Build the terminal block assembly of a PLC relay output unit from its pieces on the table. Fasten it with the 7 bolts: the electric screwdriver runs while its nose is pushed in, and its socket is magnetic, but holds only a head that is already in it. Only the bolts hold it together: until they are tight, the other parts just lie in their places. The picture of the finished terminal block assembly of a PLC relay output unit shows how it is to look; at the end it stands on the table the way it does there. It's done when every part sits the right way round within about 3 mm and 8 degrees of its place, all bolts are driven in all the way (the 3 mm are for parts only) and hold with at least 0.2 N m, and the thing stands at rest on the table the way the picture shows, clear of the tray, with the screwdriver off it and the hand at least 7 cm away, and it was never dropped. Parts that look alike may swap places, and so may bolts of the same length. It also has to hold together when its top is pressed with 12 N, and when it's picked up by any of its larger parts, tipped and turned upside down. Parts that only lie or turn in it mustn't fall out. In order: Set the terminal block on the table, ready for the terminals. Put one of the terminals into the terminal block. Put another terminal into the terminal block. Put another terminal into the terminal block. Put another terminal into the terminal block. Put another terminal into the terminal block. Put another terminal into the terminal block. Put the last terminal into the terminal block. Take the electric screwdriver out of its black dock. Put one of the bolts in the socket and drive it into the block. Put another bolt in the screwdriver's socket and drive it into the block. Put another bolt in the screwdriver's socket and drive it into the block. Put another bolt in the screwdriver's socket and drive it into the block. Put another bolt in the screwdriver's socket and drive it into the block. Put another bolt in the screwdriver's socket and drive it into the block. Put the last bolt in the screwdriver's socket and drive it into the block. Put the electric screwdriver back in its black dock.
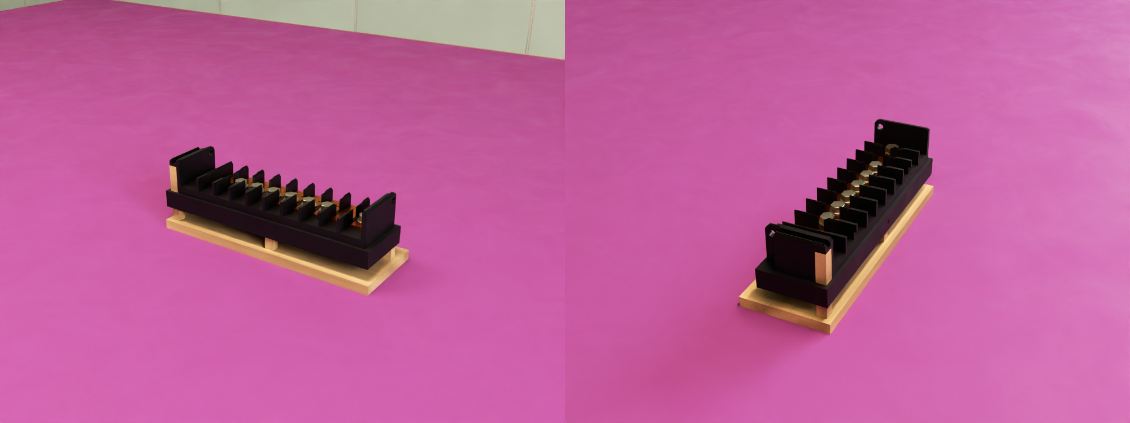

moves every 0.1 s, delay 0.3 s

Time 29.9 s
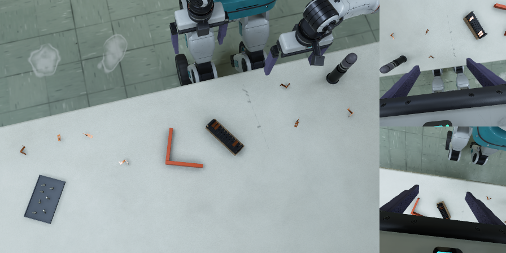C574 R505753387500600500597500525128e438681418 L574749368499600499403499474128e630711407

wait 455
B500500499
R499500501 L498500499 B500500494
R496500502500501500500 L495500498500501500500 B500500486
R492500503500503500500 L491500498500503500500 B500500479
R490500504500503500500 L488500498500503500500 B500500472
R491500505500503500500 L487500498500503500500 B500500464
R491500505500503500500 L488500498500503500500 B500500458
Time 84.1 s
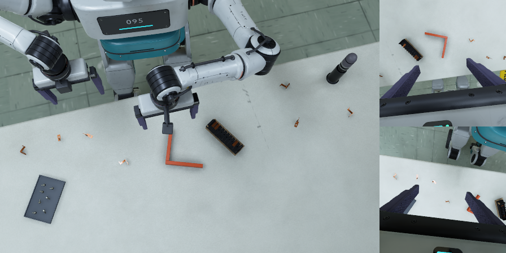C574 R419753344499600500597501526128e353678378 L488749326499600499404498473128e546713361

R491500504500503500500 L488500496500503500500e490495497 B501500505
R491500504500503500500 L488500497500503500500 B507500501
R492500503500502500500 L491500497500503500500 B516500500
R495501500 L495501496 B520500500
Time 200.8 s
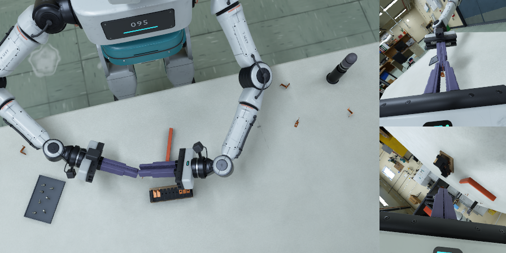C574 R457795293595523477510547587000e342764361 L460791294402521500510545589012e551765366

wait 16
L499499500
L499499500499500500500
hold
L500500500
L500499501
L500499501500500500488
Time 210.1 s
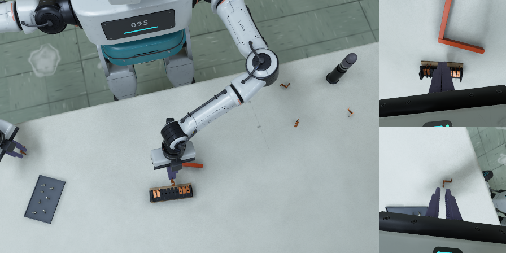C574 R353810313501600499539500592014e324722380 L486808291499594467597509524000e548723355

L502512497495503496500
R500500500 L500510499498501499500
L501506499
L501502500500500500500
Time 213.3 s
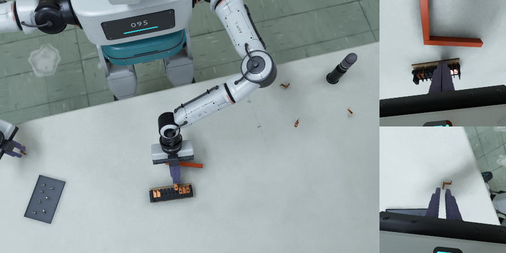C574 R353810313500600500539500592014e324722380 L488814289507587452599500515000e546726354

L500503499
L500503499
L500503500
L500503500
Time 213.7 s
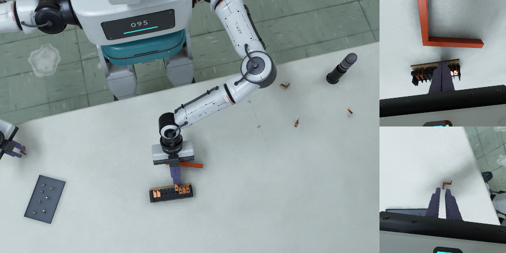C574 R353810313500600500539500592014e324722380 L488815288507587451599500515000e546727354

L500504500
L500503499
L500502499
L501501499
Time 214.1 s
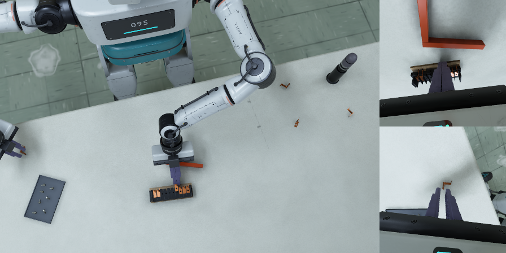C574 R353810313500600500539500592014e324722380 L488817288507587451599500515000e546728354

L501501498
L501500498
L501500499
hold
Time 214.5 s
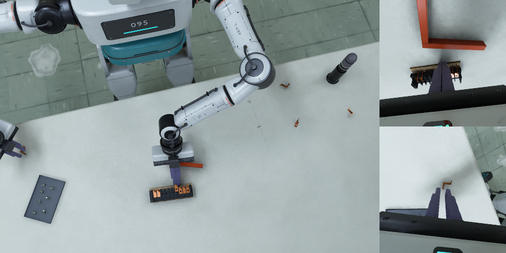C574 R353810313500600500539500592014e324722380 L489817288507587451599500515000e546728354

L501500499500500499514
L500500500500500499507
L500500500
hold
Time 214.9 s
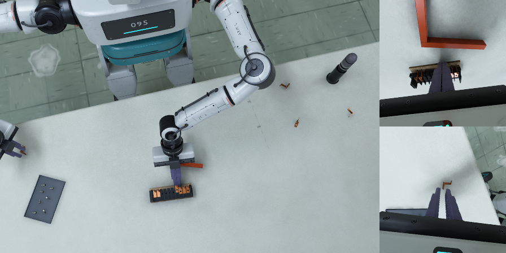C574 R353810313500600500539500592014e324722380 L489817287508587451599500515000e546728353

hold
hold
hold
hold
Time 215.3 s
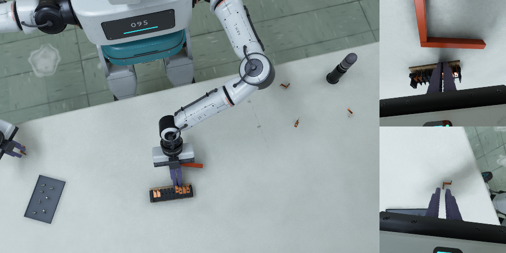C574 R353810313500600500539500592014e324722380 L489817287508587451599499515004e545728353

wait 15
L500500501
L499500502
L500500503
L500499504
L500497505
L499495504501500501500
L499495502505500501500
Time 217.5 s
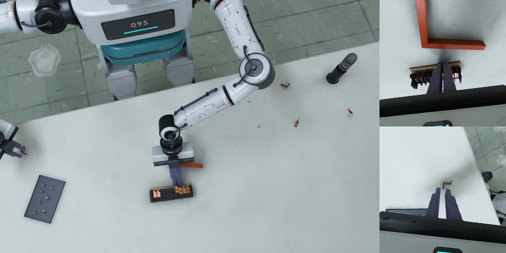C574 R353810313500600500539500592014e324722380 L489817288508587451599499515004e546728354

L498496501510499501500
L497496501514499502500
L498497501516500502495e490497496
Re499502501 L498498499514500502500
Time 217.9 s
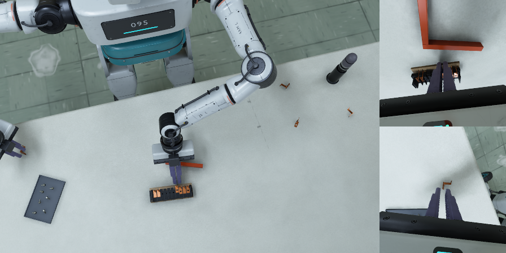C574 R353810313500600500539500592014e324722380 L488816290507589456599500515004e546726353

L498499498511500502500
L499500499507500501500
L500498498
L501500499
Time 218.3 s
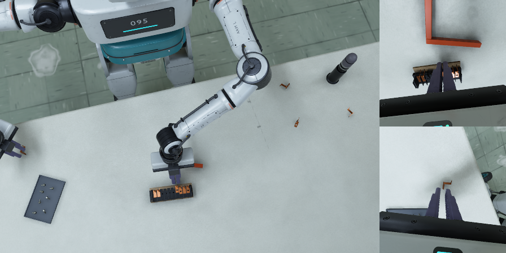C574 R353810313500600500539500592014e324723380 L487815290504597476599499516004e541728352

L501501497500500500500
hold
L501500499
L501499499
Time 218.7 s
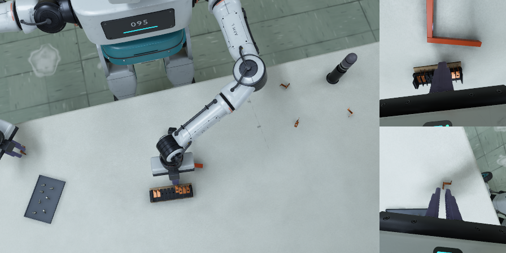C574 R353810313500600500539500592014e324723380 L487814289504598480599499516000e540728352

L502500499
L502500499
L501500499
L501500498
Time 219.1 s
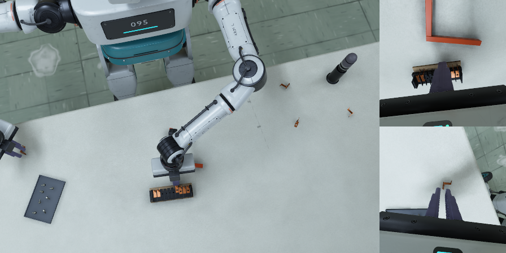C574 R353810313500600500539500592014e324723380 L488814288504598480599499516000e541728352

L501500498
L501500498
L501500497
hold
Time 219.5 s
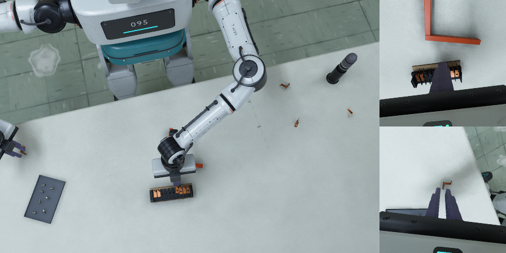C574 R353810313500600500539500592014e324723380 L488814288504598480599499516000e541728352

L500500498
Le498497499
hold
hold
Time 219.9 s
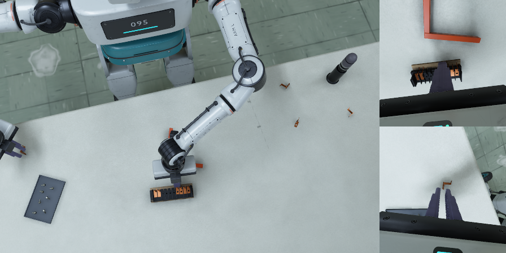C574 R353810313500600500539500592014e324723380 L488814287504598480599499516000e540728351

L500500502
L499498504
L499495506
L499493506
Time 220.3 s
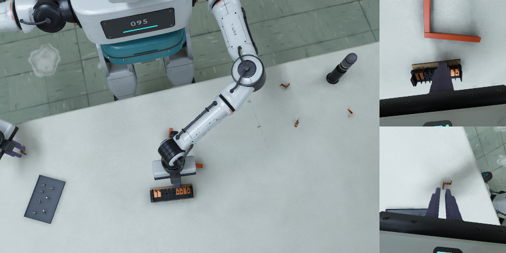C574 R353810313500600500539500592014e324722380 L488814287504598480599499516000e540727351

L499492506
L499492504
L499494503
L499496502
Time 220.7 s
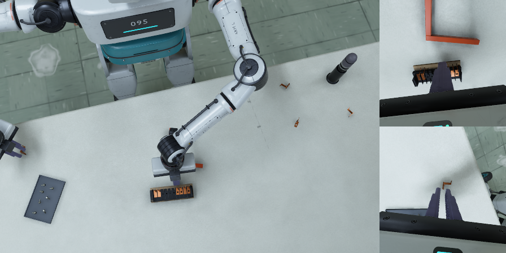C574 R353810313500600500539500592014e324722380 L488812289504598480599499516000e542725352

hold
hold
hold
L500500500
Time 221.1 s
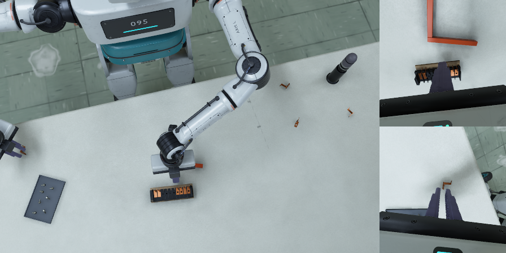C574 R353810313500600500539500592014e324722380 L488810290504598480599499516000e542724352

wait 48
R500502500
R501505500
R501509500
R501512500
R500513500
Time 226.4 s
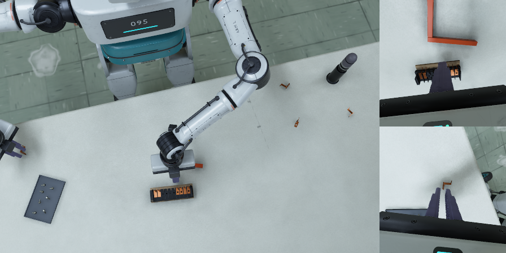C574 R353811313500600500539500592014e324723380 L488810290504598480599499516000e542724352

R500512500
R500510500
R501508500
R501506500
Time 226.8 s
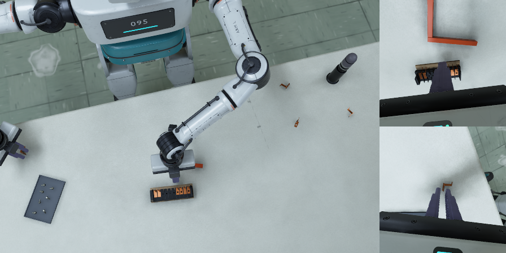C574 R353816313500600500539500592014e325725378 L488810290504598480599499516000e542724352

R500504500
hold
R500501500
R500501500499500500486
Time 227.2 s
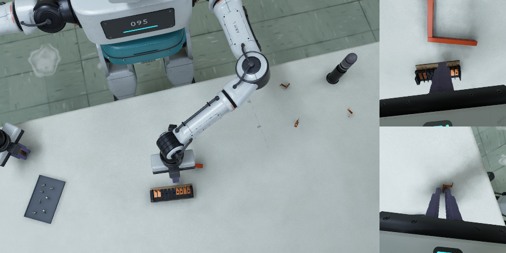C574 R354819313500600500539500592014e325726378 L488810290504598480599499516000e542724352

R500500500
hold
hold
hold
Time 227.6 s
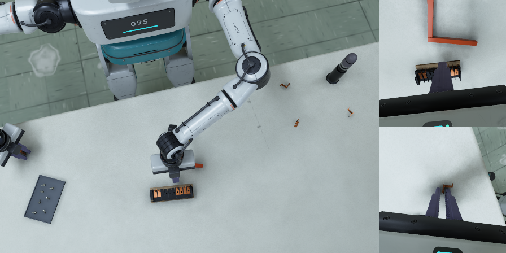C574 R353819313500600499539501592014e325726378 L488810290504598480599499516000e542724352

hold
hold
hold
hold
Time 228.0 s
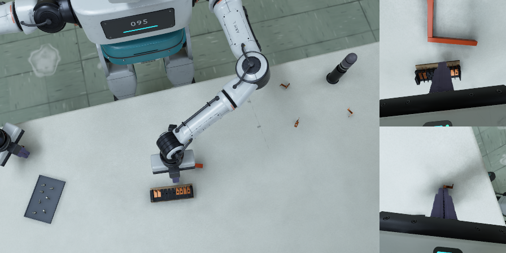C574 R354819313500600499539501592001e325726378 L488810290504598480599499516000e542724352

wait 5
R500498500
R500494500501501500500
R503488500501503500500 L500498500
R509484499501506500500 L500496500500501499514
R519483496503514499500 L500493502499505497512
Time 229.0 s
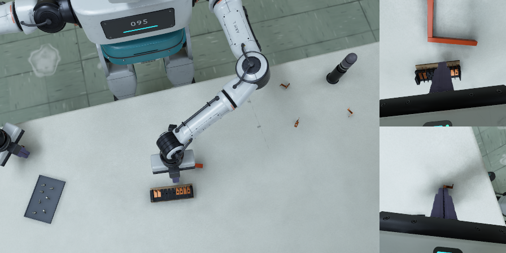C574 R354819313500600499539501592001e325725378 L488810290504598480599499516000e542724352

R531486494505522497500 L498491504498510494500
R539490492506528497500 L497490506496515490500
R545493492508531498500 L495490508495520486500
R548494492509533499500 L495492509494523483500
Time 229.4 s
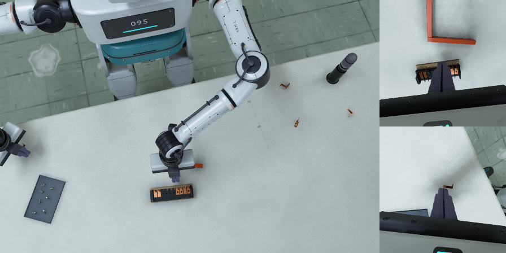C574 R362811312503600503558496581001e326730375 L487807291507597478600495508014e542722352

R549494492509533500500 L494493508494524483500
R548493493509532500500 L494492508494525483500e485483499
R548493494510532501500 L493492509493525483500
R548494494511531502500e530517469 L492492509493525483500
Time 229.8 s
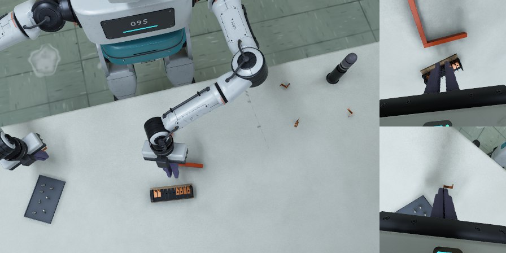C574 R380809309508599512586487548001e334746361 L485804295519593467594474480012e537716351

R550495494511530503500e530508470 L491493509493525483500
R550495495511530503500e530504472 L489492509493525483500
R549494496511530504500e529500474 L488492511493524483500
R548494497512529505500e530498475 L487492511493524484500
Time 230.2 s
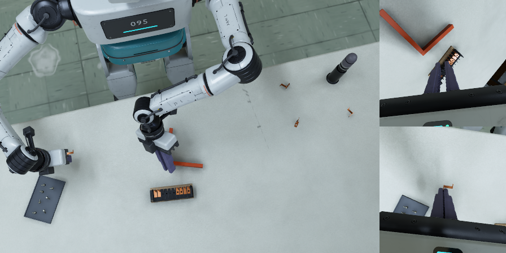C574 R401806307514596523599486501001e347754347 L482800299526582449570448452012e530709351

R548494497512528506500 L486492510492525485500
R550495497513528507500e534496477 L486492511492525485500
R551495498513527507500 L485492511492524485500
R549494499513526508500 L484493511492523486500
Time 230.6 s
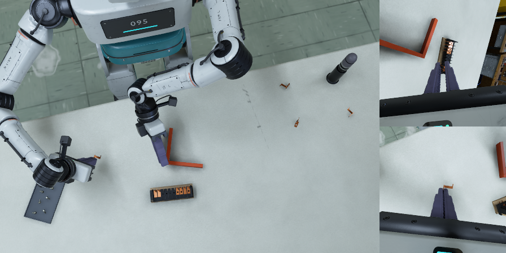C574 R423803305519593533590498456001e362754336 L477797304521568430532428439012e523703352

R547494500513525508500 L485494511492522488500e494499499
R540495500511521507500 L487498506494518491500e501506497
R531496501509516506500 L491502499496513494500
R519498501505510504500 L493504495497508496500
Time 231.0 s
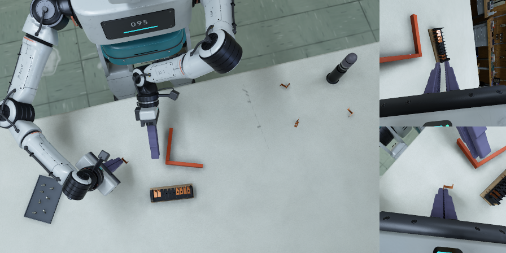C574 R446800305523587544564520426001e380752327 L470794309506555417492417444012e517700353

R509499500502504502500 L496503493498503498500
R503499500 L499503495
R501499499500501500500 L500502497
hold
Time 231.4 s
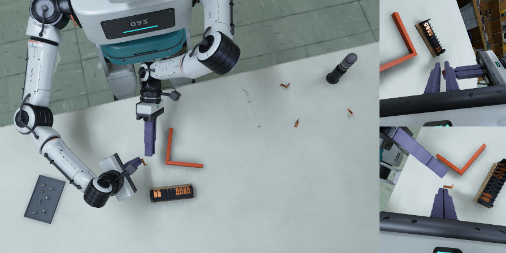C574 R458799305525584549545535418001e388752325 L466795308496550413475415453012e516701353

hold
hold
hold
hold
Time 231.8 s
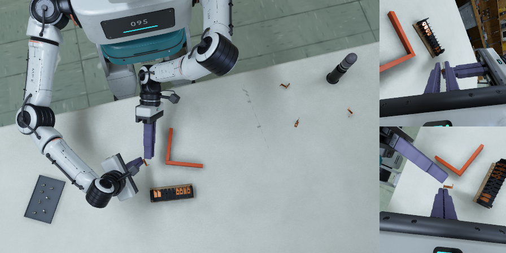C574 R458798305525584548544535417001e389752325 L466795307496550413476415453012e516702352

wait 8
L500501499
L500501497
L499502496500501500500
L500502495
L500503494
L499504494e502505498
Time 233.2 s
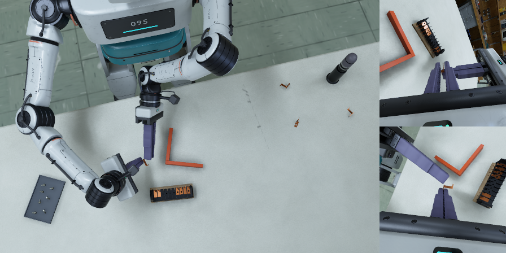C574 R458799305525584548544535417001e388752325 L466796306496550413475415453012e516702352

L499504495e505508497
L500502495e508508497
L500502496e508508498
L500502498
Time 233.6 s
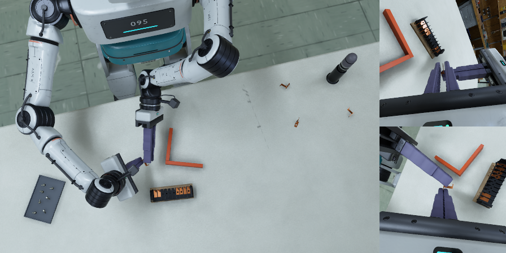C574 R458798305525584548544534417001e388752325 L466797303496550413475415453012e517704352

Le504503499
hold
L500500500
hold
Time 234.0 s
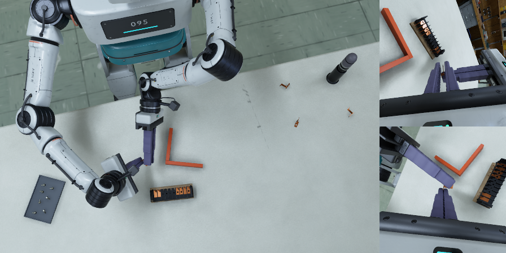C574 R458798305525584548544535417001e388752325 L466798302496550413475415453012e520707351

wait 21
L499500500
hold
hold
hold
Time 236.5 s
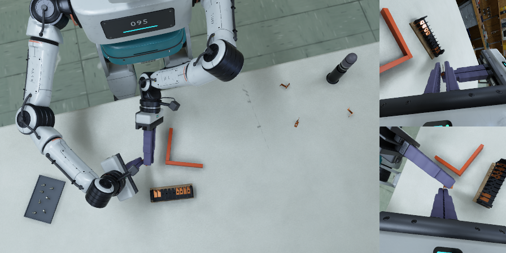C574 R458799305525584548544535417001e388752325 L466798302496550413475415453012e520707351

L500500500501500499488
hold
L500500500500500500500
hold
hold
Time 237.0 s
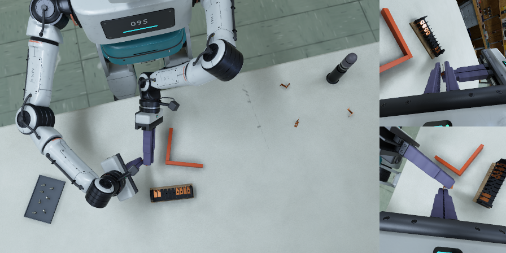C574 R458798305525584548544535417001e388752325 L466798302496550414475416452008e519706351

hold
R500500500500500500515
R500500500500500500513
hold
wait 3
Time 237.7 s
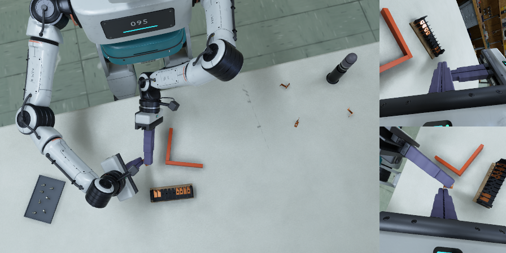C574 R458798305525584549544535417007e388752325 L466798302496550414475416452000e519707351

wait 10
R499498499
R499495498
R497491495
R495486492e499488496
R490484491499503500500e491484497
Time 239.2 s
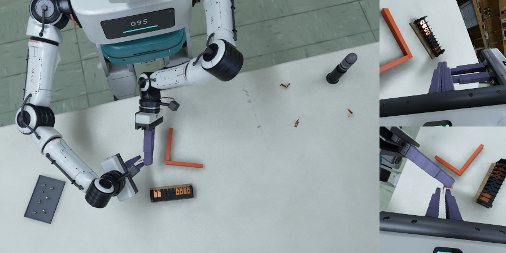C574 R458797304525584548544535417014e389751325 L466798302496550414475416452000e519707351

R483486491498506500500
R474493494497510500500 L500500499500499501500
R466501499496514501500e452502514 L502502498501496504500
R460505503496517501500 L506502495503491509500
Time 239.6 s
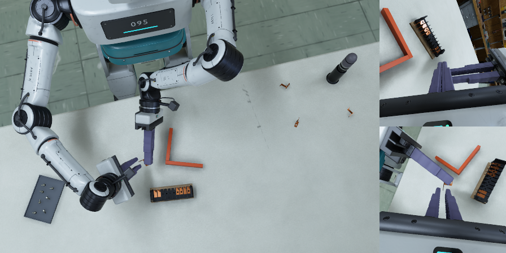C574 R453791301528585546540533415014e384746325 L466798302496550414475416452000e519706351

R456507507496518501500 L510503493504485515500
R455507509496518501500 L512505492505481519500
R456507509498518501500 L514507492506478521500
R462506509499516501500 L514507491507476523500
